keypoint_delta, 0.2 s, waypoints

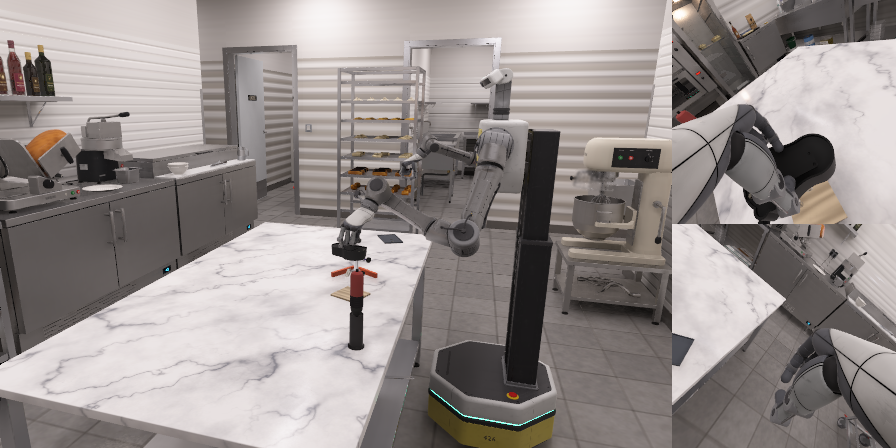R 404 394 2572, 0 100 0, -98 0 22, 3, tips 17 37 122, 19 65 123, 7 47 80, -11 43 72. L 45 483 1582, -14 99 10, 63 1 78, 23, tips 15 -24 122, 17 -78 123, 7 -47 81, -11 -44 71. Base. Camera 1424, 0 24 97, 100 0 0

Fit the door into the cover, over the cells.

R500500500504500498495500500t500499499i500500500m500500500r500500500 L501499499503501505497501497t499503500i499497501m500500500r500500500 B500500500
